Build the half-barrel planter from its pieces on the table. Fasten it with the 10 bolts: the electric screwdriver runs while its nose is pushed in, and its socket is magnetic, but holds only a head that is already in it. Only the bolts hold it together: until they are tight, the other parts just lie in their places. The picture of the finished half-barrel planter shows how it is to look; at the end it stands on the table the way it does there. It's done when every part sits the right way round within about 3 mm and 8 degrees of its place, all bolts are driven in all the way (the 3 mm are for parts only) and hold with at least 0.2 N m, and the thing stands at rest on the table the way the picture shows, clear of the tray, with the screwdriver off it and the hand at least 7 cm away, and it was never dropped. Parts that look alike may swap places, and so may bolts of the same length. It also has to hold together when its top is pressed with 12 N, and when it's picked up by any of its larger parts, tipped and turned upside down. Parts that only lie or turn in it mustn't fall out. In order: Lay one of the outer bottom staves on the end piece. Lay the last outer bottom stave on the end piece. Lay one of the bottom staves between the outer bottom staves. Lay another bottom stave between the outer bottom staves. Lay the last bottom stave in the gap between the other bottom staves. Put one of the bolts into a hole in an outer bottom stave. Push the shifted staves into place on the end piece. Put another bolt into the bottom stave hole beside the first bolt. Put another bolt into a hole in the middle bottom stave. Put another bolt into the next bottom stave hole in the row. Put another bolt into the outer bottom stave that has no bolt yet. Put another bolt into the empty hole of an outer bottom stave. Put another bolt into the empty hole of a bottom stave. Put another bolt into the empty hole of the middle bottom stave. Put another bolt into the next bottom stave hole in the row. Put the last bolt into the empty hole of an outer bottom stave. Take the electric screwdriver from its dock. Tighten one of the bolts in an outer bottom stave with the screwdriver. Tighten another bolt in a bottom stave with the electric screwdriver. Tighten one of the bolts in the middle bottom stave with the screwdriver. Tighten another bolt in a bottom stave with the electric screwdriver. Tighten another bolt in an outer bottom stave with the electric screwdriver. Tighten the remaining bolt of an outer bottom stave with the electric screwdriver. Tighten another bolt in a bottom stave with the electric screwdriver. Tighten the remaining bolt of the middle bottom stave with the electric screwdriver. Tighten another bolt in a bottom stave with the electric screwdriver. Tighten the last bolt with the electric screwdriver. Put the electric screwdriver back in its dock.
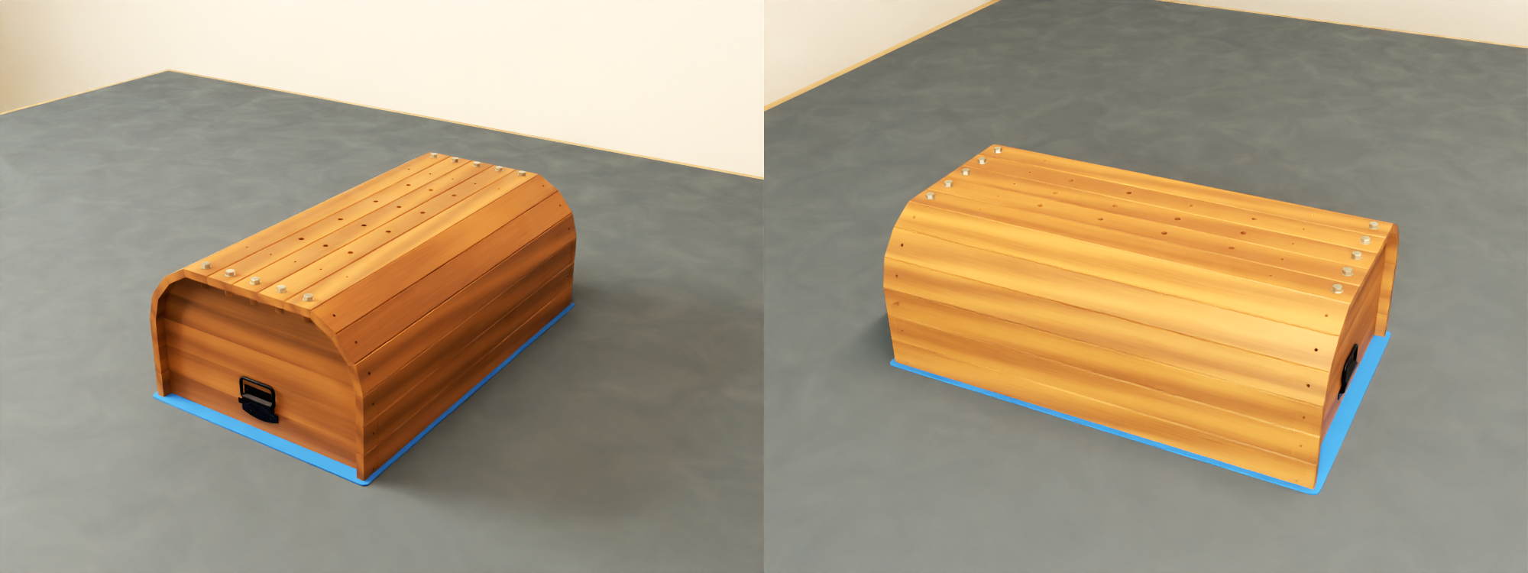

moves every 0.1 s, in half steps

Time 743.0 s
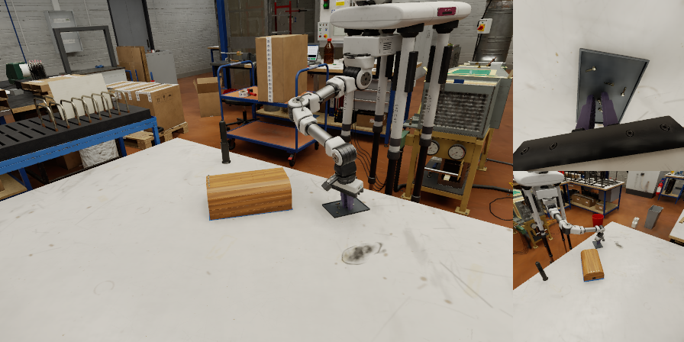C525 R576663508515598512437500577013e540587585

hold
hold
R500502500
hold
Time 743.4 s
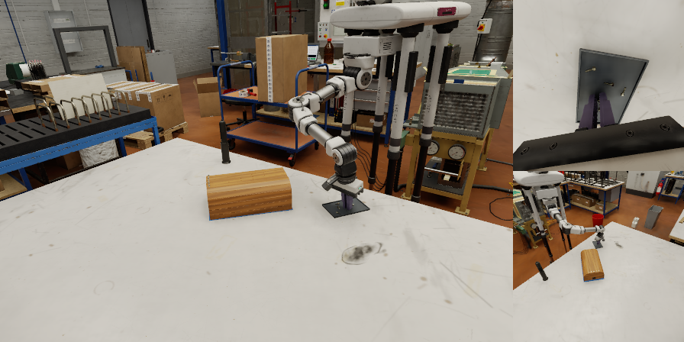C525 R576663508514598512437500577006e540587585

hold
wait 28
R500492500
R498478501
R489470505498502505500
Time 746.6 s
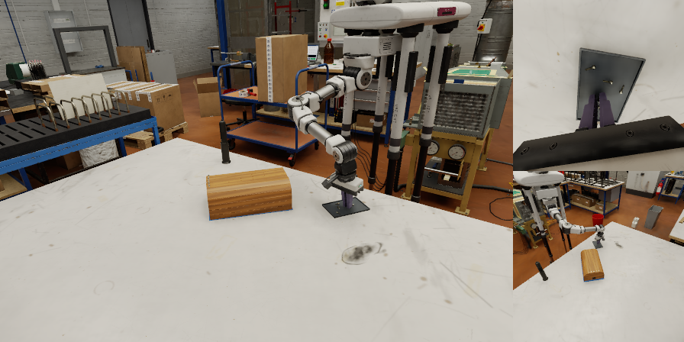C525 R575660508514598512437499577006e540586585

R476470510497504512500
R463472516495508522500
R453472518493512532500
R445470520490516543500
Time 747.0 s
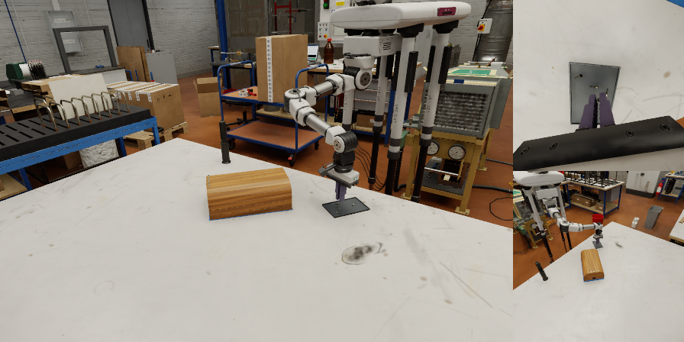C525 R567654512497600508443492582006e536579589

R441466520487518551500
R439464521486520554500
R441464520483520553500e494456505
R443464519481518552500
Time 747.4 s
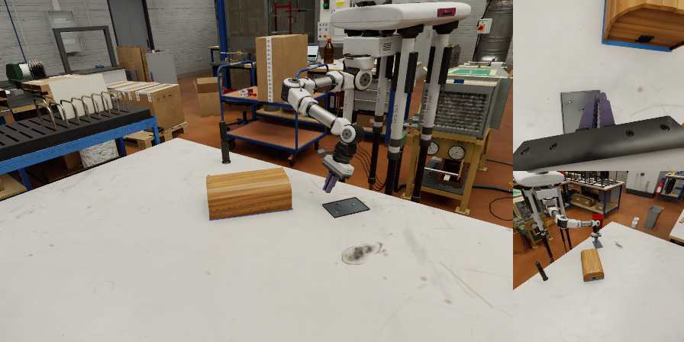C525 R555647516461592499460484590006e534568591

R443464521479518553500
R443460519477518553500
R443460521476516552500
R445460520476514547500
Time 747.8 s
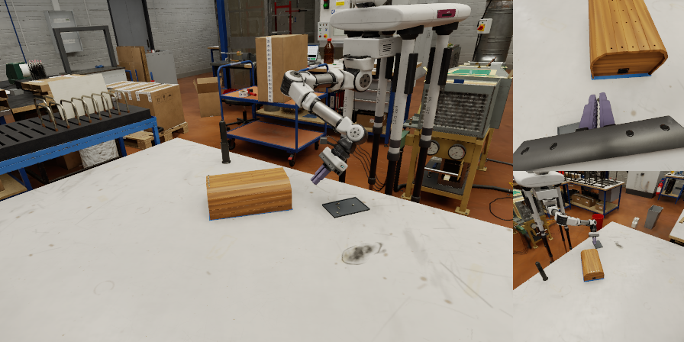C525 R543638520430571492476488596006e535561591

R450462520477512544500
R458468518480508536500e505478493
R463470516484506530500e508466489
R469476513488504521500e507466492
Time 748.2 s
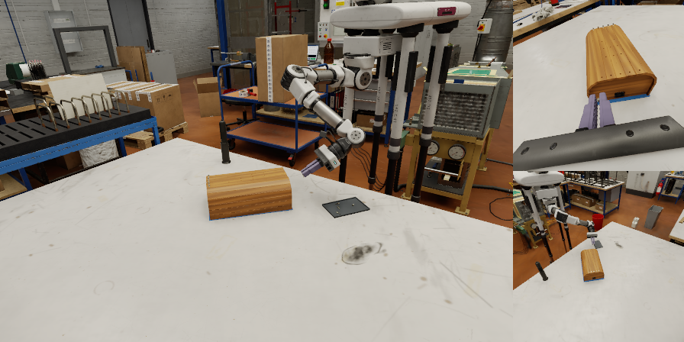C525 R535631524414550488484497599006e535556590

R477484511492504515500
R482488509495502509500
R489492505496502506500
R495494503
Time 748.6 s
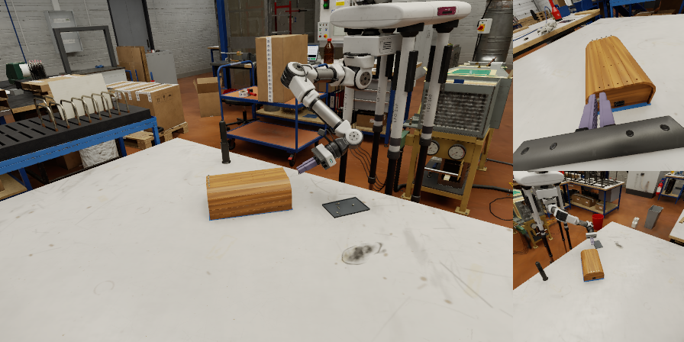C525 R532629525411544487485499599006e536553590

R496498502499500503500
hold
hold
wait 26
R496500500
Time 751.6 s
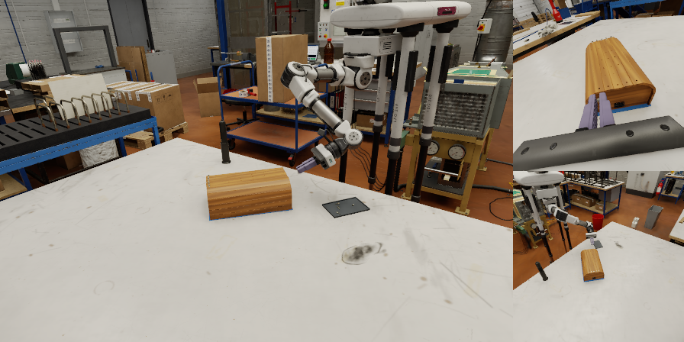C525 R531629525411543487485499599006e536553590

R484500499
R470502497
R458504496
R455504495
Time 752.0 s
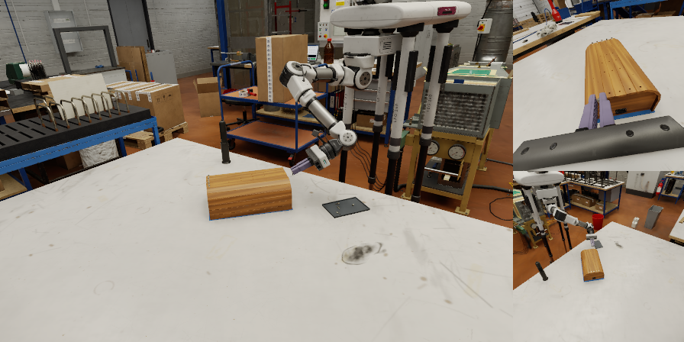C525 R525630525411543487485499599006e535553592

R460502495
R471500496
R483502497
R491504500
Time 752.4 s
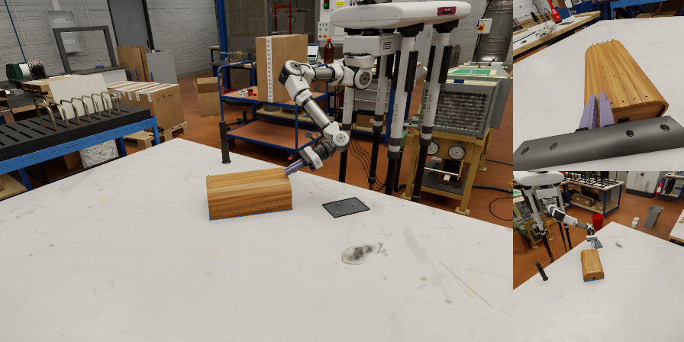C525 R519630524411543487485499599006e533552594

R497504499
R500504500
hold
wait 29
R500504500
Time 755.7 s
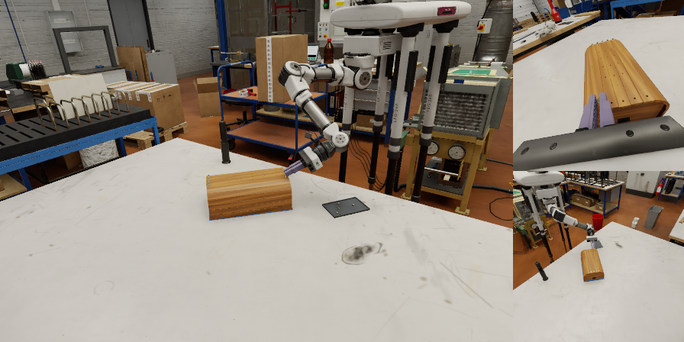C525 R519631524411543487485499599006e533553594

R500506500
R500506500
R500504500
R500504500
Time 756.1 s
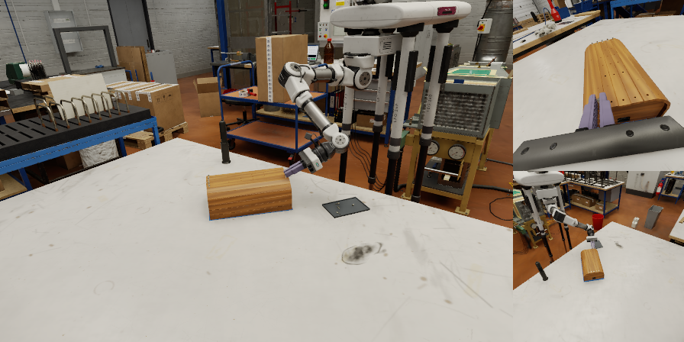C525 R519632524411543487485499599006e533554594

R500504500
hold
hold
hold
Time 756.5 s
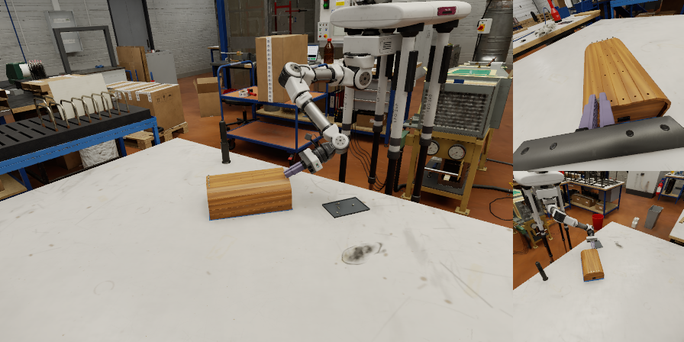C525 R519632524411543487485499599006e533554594

hold
hold
hold
hold
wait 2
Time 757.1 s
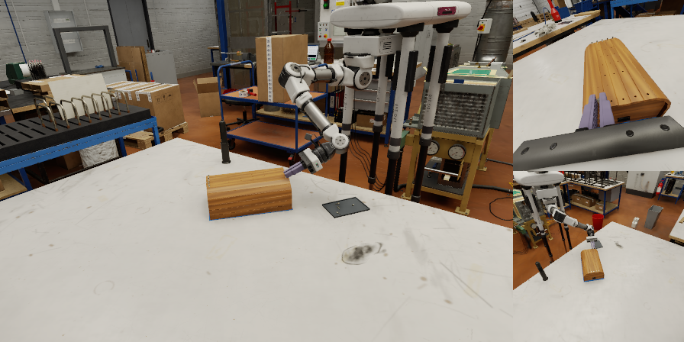C525 R519632524411543487485499599006e533554594

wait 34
R500500500500500500514
R500500500500500500506
hold
hold
hold
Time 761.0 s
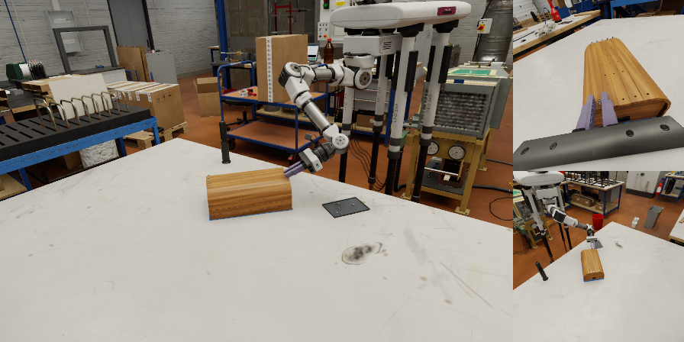C525 R519632524411543487485499599012e533554594

R504490500
R510478502501500497500
R521478501505498493500
R530488497512496488500e505478497
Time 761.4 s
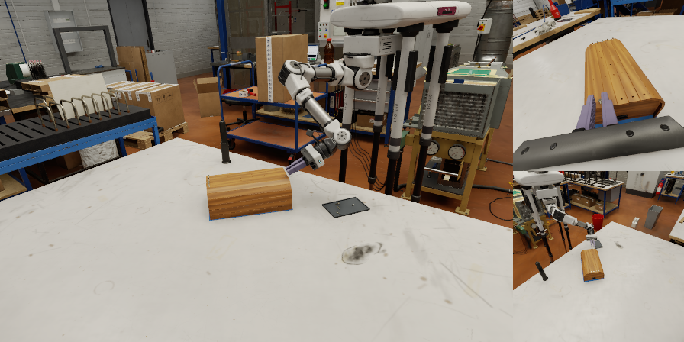C525 R522629524413547487484497599012e533552595

R544502494521492479500
R558516492528488471500
R572526492534484464500
R582532489537480457500
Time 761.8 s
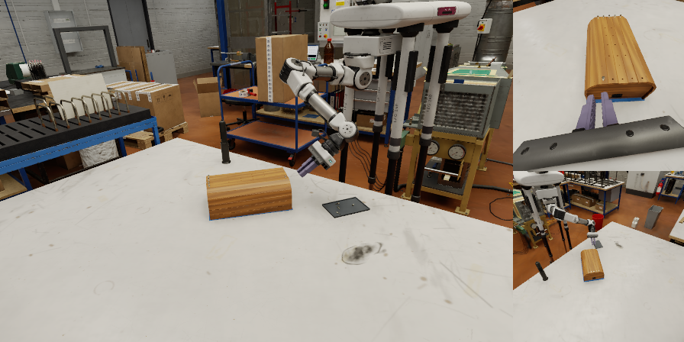C525 R535632523426566492473482595012e535550593

R588536488537478453500
R590540489535476452500
R589544490532474451500
R589544490530472452500
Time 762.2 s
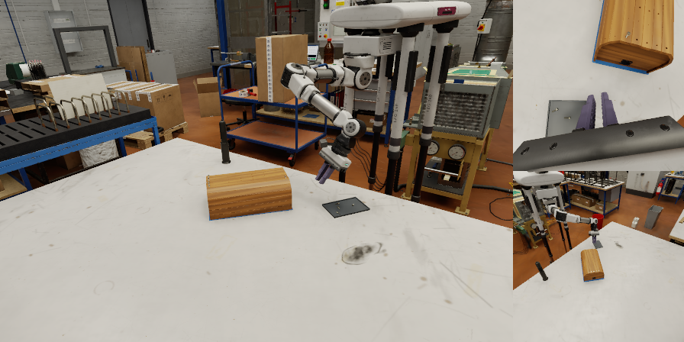C525 R553641520453588500449473582012e535554591

R589544490527470451500
R591546491525470450500
R588546493521470452500
R582544491516472455500
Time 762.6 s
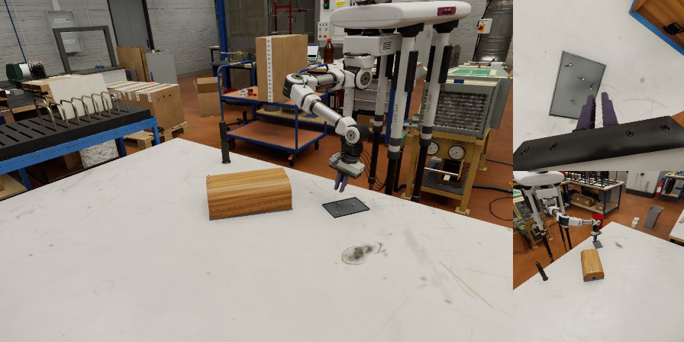C525 R571650518484598510425482564012e536564587

R572540492511476459500
R559536494509480464500
R545530496507484474500
R532526498505488482500
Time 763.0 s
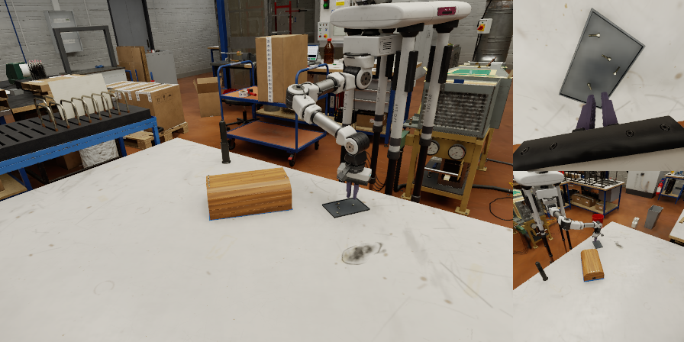C525 R582657517505599516415496552012e538574585

R520518499501492488500
R511510499501496493500
R506504499
R504504498501498497500
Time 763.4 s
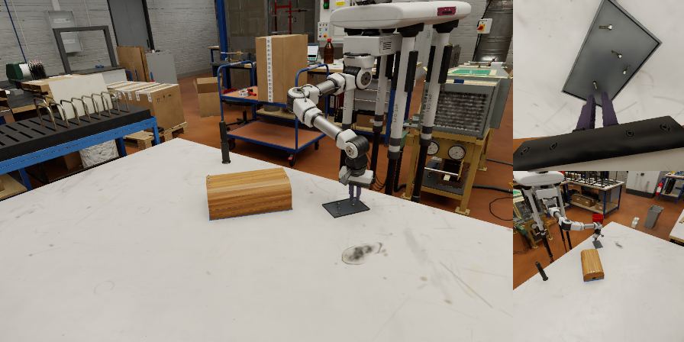C525 R585660517509598517413499550012e539577584

hold
hold
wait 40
R499500498
R495502489
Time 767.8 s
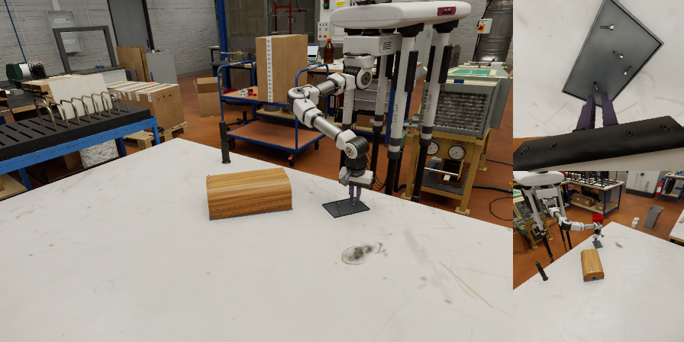C525 R584660517509598517413500549012e539577584

R488504479
R484506472
R484506472500498500500
R489508483
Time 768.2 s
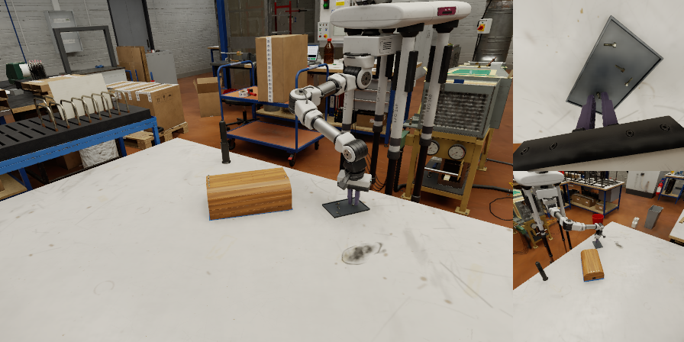C525 R582661512509598517413500549012e541578581

R497510493
R497510499
R500506500
hold
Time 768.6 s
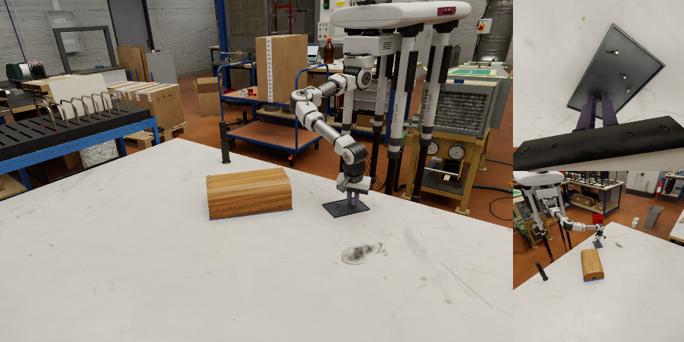C525 R581663511509598517412500548012e542579581

hold
R500500500500500500488
hold
hold
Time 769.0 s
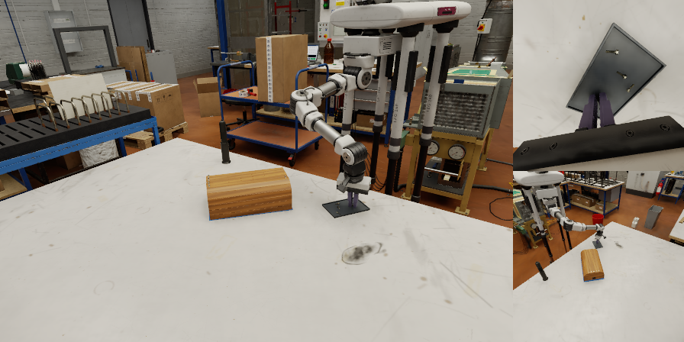C525 R581663511509598517412500548006e542579581

hold
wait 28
R498494501
R498480501
R493468503498502505500
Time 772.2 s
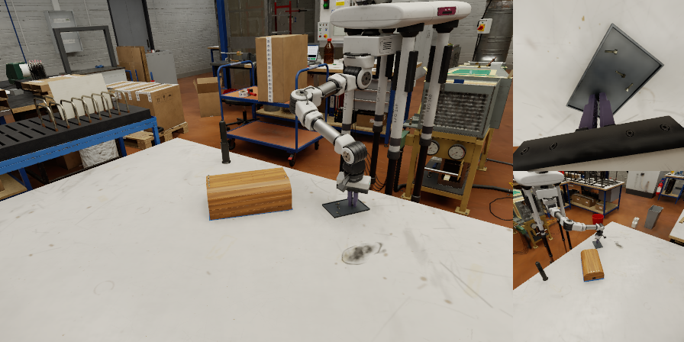C525 R581661511509598517412500548006e541578581

R483464506497508512500
R467464509496514520500
R452462515493518528500
R437458517489522537500
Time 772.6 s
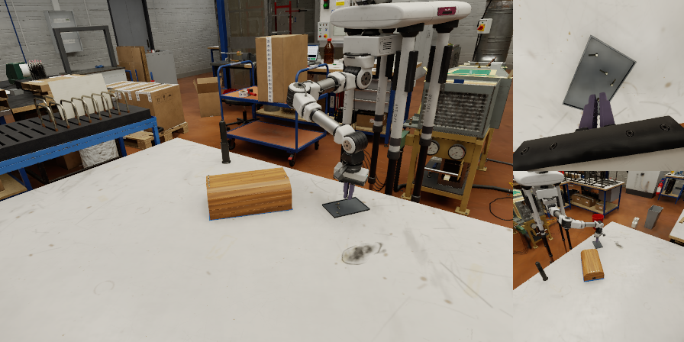C525 R575653513498599513418490556006e539570583

R426454521484528545500
R420452523482530549500
R418452524479530548500
R417454525478530546500
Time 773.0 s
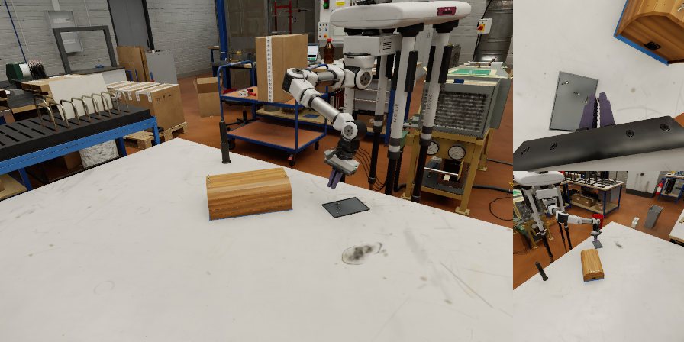C525 R559643518467594504437475573006e536557589

R417456525475528545500
R418458524471528545500
R417458522469526546500
R419460521468524544500
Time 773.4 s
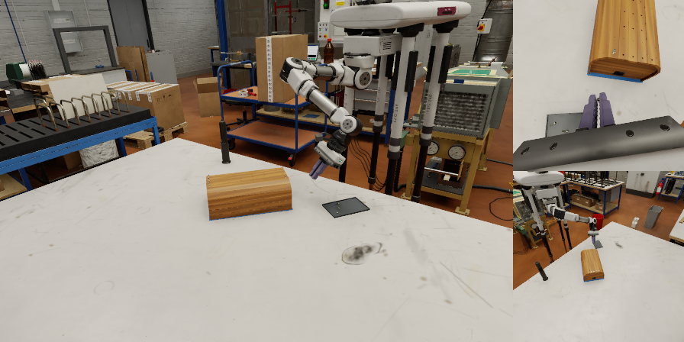C525 R542634523439579495461475589006e535548593

R422462522466522543500
R428466522466520541500
R436472520468516535500
R446480517472512529500
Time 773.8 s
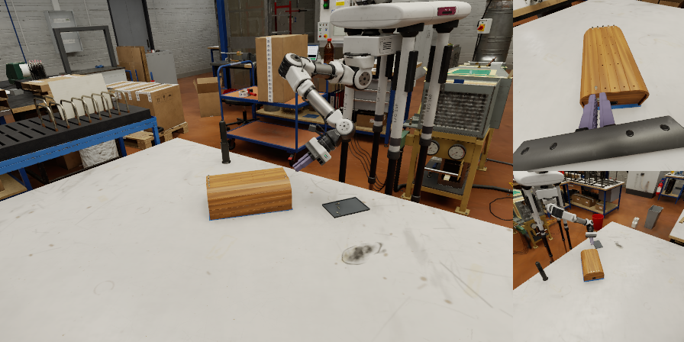C525 R527627527419557489480489597006e534545597

R458490514478508524500
R469504509484506517500
R476516505492504511500
R481522502495502504500
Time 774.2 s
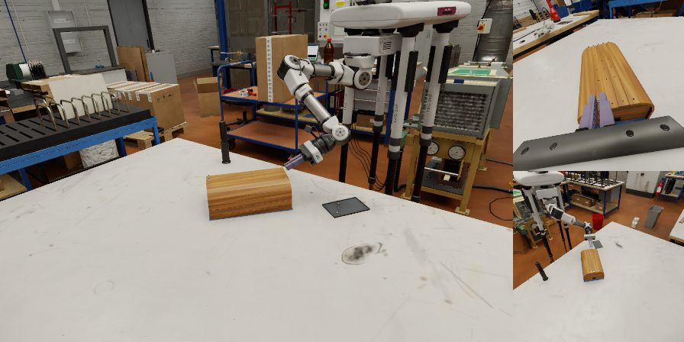C525 R520627529411544487485499599006e533548598

R489520501
R496514500
R497508499
R499504498
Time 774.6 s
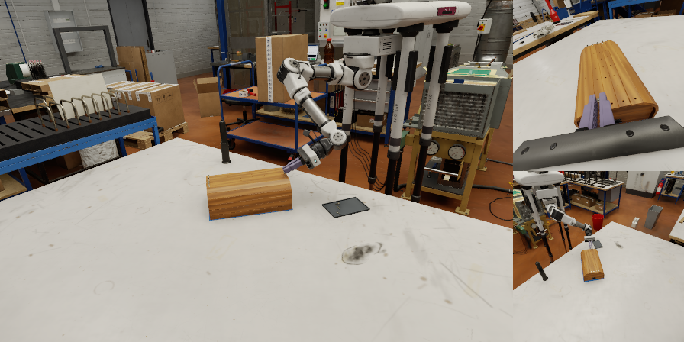C525 R518631529411544487485500599006e532550598

hold
hold
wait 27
R500502500
R499506498
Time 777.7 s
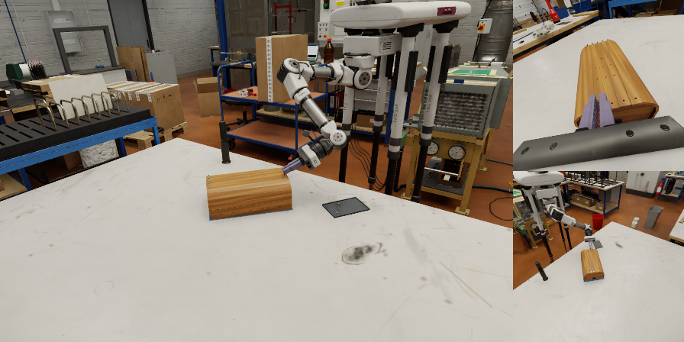C525 R518631529411544487485500599006e532550597

R499506498
R500506500
hold
R500504500
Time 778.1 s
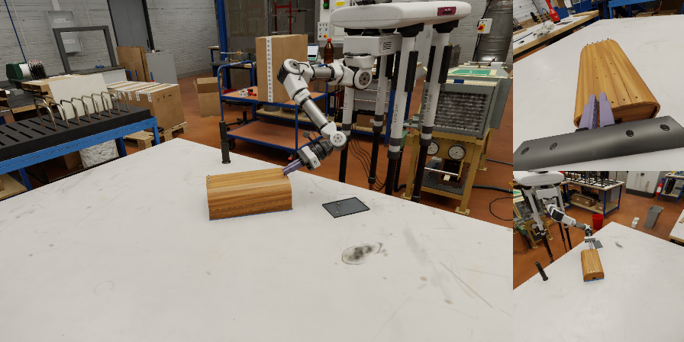C525 R518632529411544487485500599006e532551597

hold
hold
hold
hold
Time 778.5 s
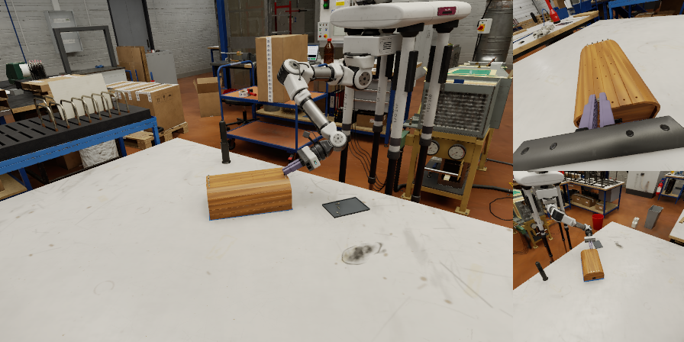C525 R518632529411543487485500599006e532551597

hold
hold
hold
hold
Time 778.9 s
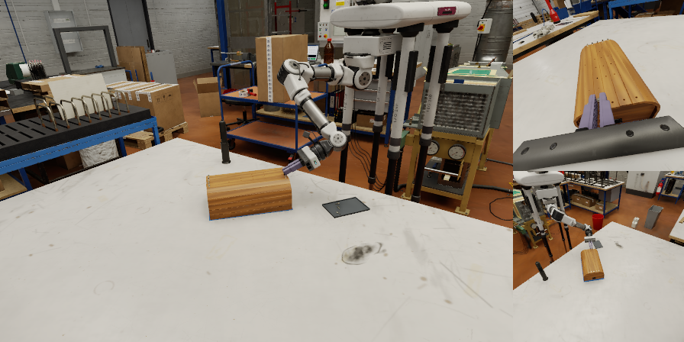C525 R518632529411543487485500599006e532551597

hold
hold
hold
hold
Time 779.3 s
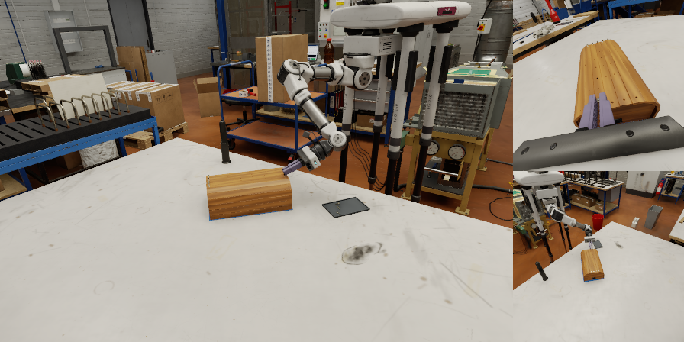C525 R518632529411543487485500599006e532551597

R500502500
R500498500
R500496500
R500494500
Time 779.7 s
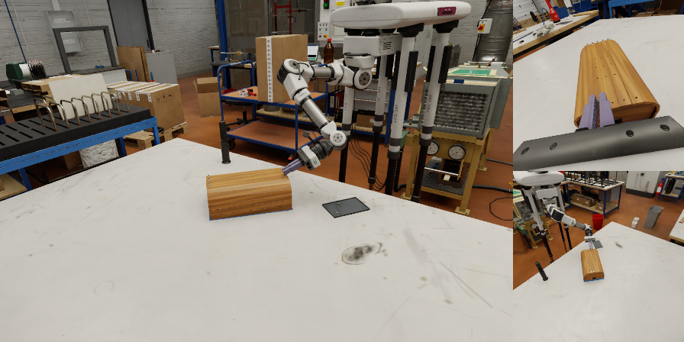C525 R518631529411544487485500599006e532551597

R501496502501500502500
R499498503500500504500
hold
hold
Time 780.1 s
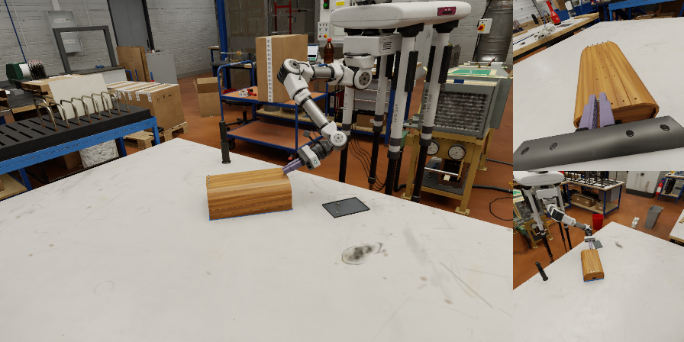C525 R518631529410542487485500599006e532551597

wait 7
R500502500
R500506500
R500508500
R500506500
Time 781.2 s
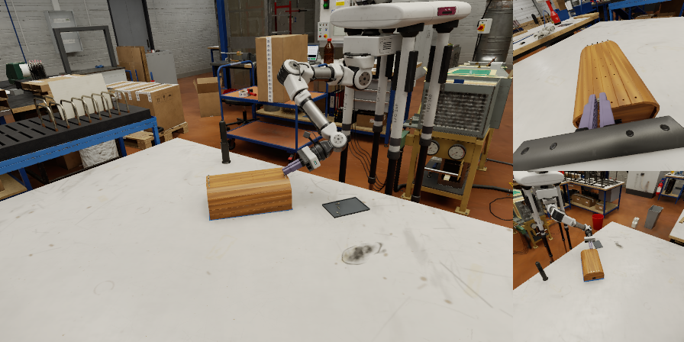C525 R518632529410542487485500599006e532552597

R500504500
R500504500
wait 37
R500500500500500500515
R500500500500500500506
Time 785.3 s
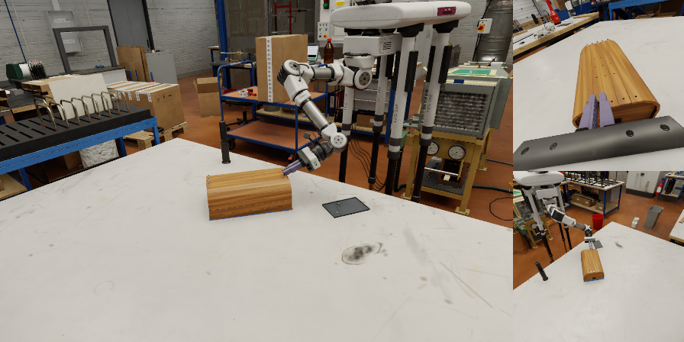C525 R518632529410542487485500599006e532552596

hold
hold
hold
R504492500
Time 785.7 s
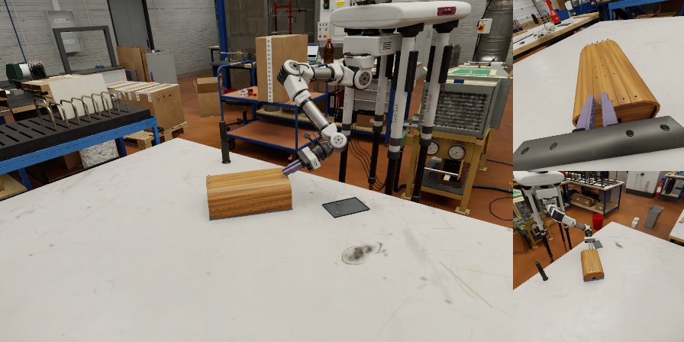C525 R518632529410542487485500599012e532552596

R510480502
R524482508496502495500
R536498516491504491500
R555516527486506485500
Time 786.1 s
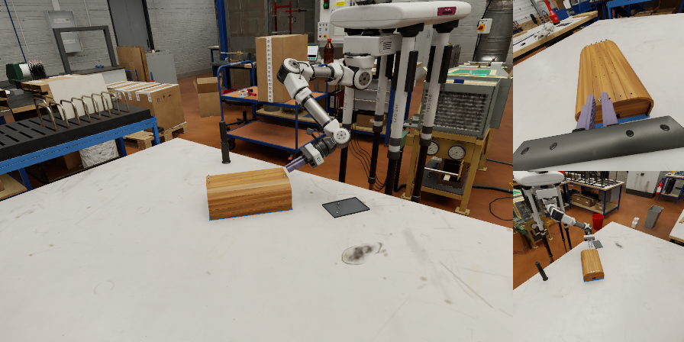C525 R523630531411545487487503599012e532551598

R570526539482510477500
R584530550475516468500e484534530
R592534556468520462500
R594536552466524458500
